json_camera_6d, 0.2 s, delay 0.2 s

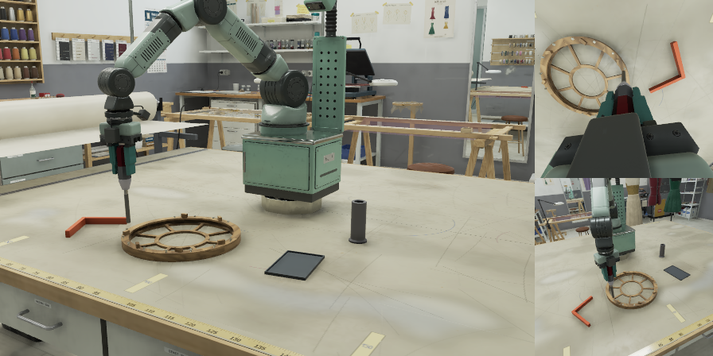R -373 -23 1382, 2 97 24, -94 -7 34, 32. Camera 465, 0 -98 -22
{"arm": {"position": [-0.373, -0.023, 1.382], "rotation": [-0.348, 0.234, -0.908, -0.937, -0.068, 0.342], "gripper": 0.032}}

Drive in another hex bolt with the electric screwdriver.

{"arm": {"position": [-0.378, -0.014, 1.379], "rotation": [-0.348, 0.196, -0.917, -0.937, -0.077, 0.340], "gripper": 0.000}}
